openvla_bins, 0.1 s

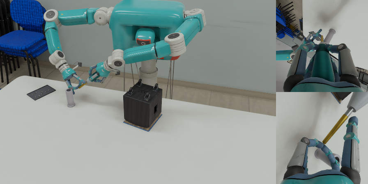R -345 -22 1576, 57 82 3, -60 44 -67, 0, tips 0 -5 111, 84 0 118, 0 6 111, -75 0 122. L -245 -80 1491, -69 42 59, 59 79 13, 26, tips 0 20 122, 20 0 122, 0 -20 122, -21 0 122. Base. Camera 1693, -1 -84 -55

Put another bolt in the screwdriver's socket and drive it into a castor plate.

128 128 128 128 128 128 0 128 128 128 128 128 128 128 128 128 128 128 128 128 128 129 117 134 137 23 128 128 128 128 128 128 128 128 128 128 128 128 128 128 128
